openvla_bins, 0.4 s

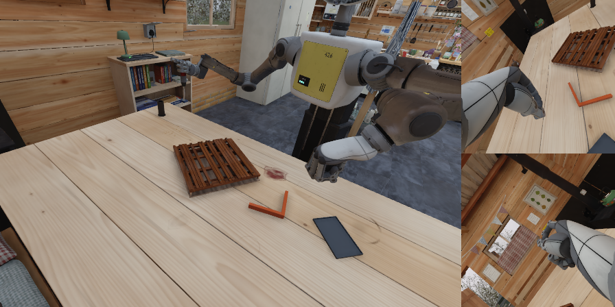R -232 -448 1066, 25 42 -87, -94 -12 -33, 0, tips 25 84 119, 26 83 97, 6 36 62, -12 32 59. L 232 70 542, -9 81 58, 99 13 -3, 0, tips 19 -46 122, 20 -57 123, 7 -47 74, -11 -44 66. Base. Camera 605, 9 -82 -57

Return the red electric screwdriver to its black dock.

79 115 132 124 152 145 1 128 128 128 128 128 128 128 128 128 128 128 128 128 128 128 128 128 128 1 128 128 128 128 128 128 128 128 128 128 128 128 128 128 128
